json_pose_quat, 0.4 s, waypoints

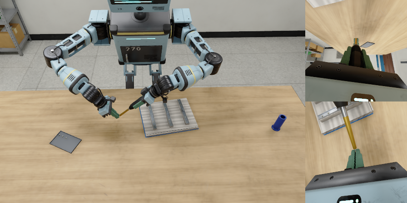R 525 -147 841, 0 53 -85, 100 0 0, 2. L 527 -32 936, -1 -72 -69, 97 -19 17, 29. Base. Camera 1385 19 1871, -68 3 -73, 4 100 0
{"right": {"position": [0.525, -0.147, 0.841], "rotation": [0.195, -0.681, -0.678, -0.197], "gripper": 0.002}, "left": {"position": [0.527, -0.032, 0.936], "rotation": [0.306, 0.731, 0.559, -0.243], "gripper": 0.029}, "base": [0.000, 0.000, 0.000]}

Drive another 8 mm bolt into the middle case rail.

{"right": {"position": [0.525, -0.156, 0.833], "rotation": [0.223, -0.671, -0.670, -0.228], "gripper": 0.000}, "left": {"position": [0.528, -0.031, 0.937], "rotation": [0.354, 0.852, 0.351, -0.157], "gripper": 0.000}, "base": [0.000, 0.001, 0.000]}
